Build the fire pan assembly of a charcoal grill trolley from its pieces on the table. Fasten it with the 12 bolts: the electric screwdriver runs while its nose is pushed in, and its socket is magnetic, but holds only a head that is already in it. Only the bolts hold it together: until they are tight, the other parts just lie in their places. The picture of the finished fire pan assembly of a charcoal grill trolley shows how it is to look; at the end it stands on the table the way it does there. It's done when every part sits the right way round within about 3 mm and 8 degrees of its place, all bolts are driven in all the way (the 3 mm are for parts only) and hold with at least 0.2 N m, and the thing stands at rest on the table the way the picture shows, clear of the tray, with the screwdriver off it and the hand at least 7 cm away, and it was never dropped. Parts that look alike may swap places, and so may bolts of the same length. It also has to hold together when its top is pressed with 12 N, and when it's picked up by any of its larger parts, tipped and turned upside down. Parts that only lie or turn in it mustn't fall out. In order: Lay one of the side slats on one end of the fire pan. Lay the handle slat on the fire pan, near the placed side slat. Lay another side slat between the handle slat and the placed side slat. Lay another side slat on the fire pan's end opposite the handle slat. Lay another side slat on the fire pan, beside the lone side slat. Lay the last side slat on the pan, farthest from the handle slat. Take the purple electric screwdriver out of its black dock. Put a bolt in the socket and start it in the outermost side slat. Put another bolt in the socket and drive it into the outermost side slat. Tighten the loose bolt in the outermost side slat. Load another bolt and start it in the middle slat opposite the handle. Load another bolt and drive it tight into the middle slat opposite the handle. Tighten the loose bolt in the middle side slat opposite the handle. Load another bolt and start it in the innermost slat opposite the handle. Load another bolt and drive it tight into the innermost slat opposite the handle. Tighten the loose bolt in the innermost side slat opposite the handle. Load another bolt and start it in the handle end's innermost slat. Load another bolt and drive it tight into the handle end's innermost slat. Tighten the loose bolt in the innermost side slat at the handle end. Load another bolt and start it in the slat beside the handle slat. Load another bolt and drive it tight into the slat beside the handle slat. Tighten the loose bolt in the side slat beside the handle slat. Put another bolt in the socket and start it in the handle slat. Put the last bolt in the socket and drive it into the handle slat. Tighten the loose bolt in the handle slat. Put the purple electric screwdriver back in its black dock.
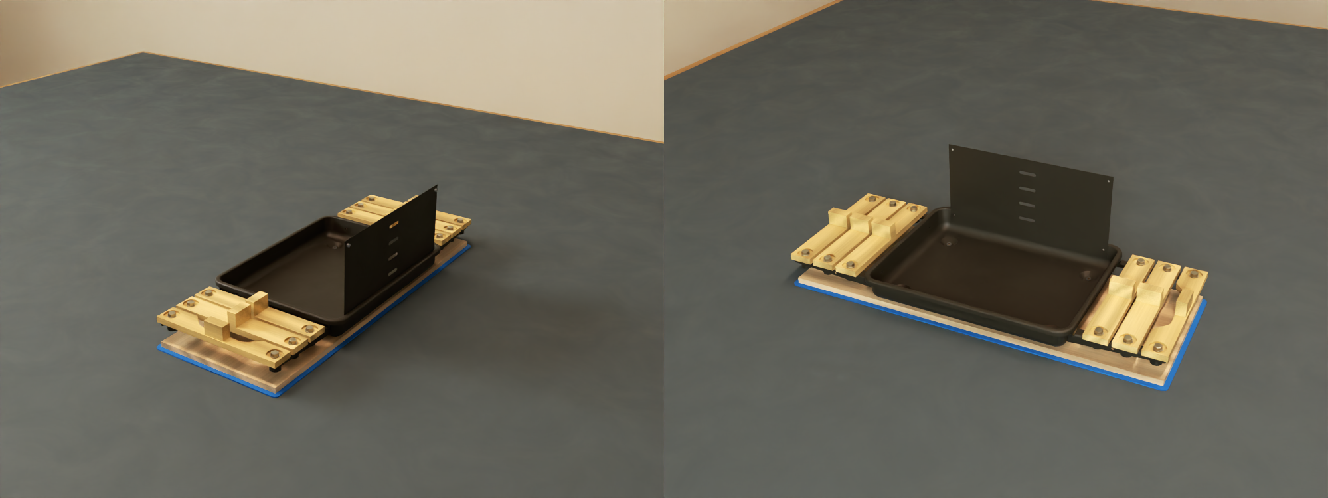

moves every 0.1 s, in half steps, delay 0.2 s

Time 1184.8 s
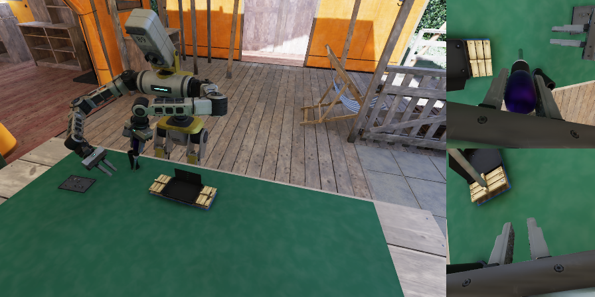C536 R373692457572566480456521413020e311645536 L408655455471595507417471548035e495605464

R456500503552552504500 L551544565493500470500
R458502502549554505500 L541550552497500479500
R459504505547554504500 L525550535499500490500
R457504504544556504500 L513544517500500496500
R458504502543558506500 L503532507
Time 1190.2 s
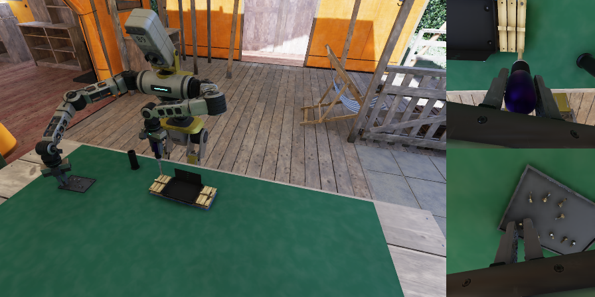C536 R305714460500600500588499547010e313631526 L423673475500600500413500549035e493603464

hold
L500500500
hold
hold
hold
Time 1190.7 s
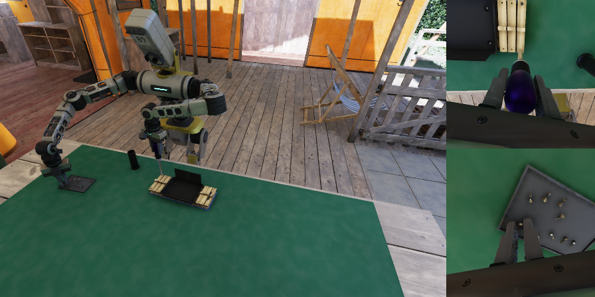C536 R305714460500600500588499547010e313631526 L423673474500600500413500549035e493604464

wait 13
L500500500
L500504500
L501504498
L502500497
hold
L502502497
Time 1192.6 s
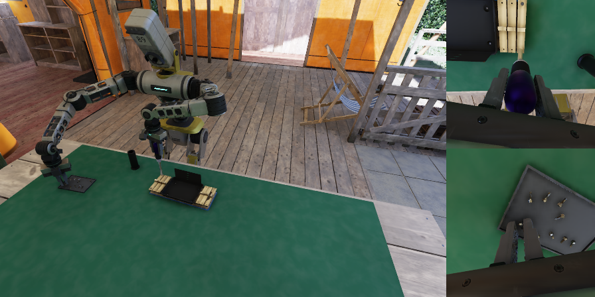C536 R305714460500600500588500547010e313631526 L423674474500600500413500549035e493604464

L501502498
L500502500
hold
hold
L500502500
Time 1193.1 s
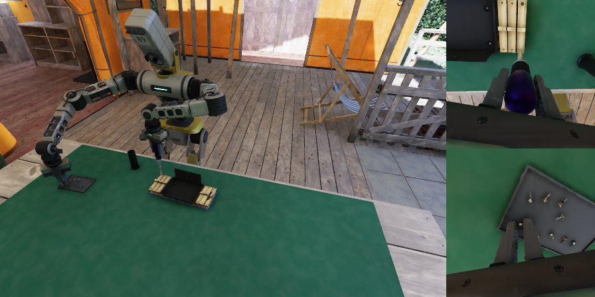C536 R305714460500600500588500547010e313631526 L424674474499600500413499549035e494604464

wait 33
R500504500 L500504500
R500508500500498500500 L499506502
R500510500 L499510502
R500510500 L500514500
R501508498 L500512500
